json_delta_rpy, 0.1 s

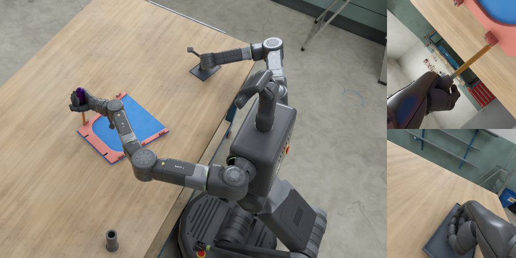R 477 -504 -4, 25 -4 -97, -3 -100 3, 0, tips 18 41 103, 19 54 105, 7 45 63, -10 43 56, -22 42 51. L 820 147 163, 75 65 -9, -63 76 16, 0, tips 35 -62 104, 19 -35 71, 5 -34 71, -9 -30 67, -21 -29 65. Base. Camera 2 1030 1631, 17 -57 -80, -89 -43 12

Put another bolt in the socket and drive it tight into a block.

{"right": {"position": {"x": 0.1, "y": -0.1, "z": 2.9}}}
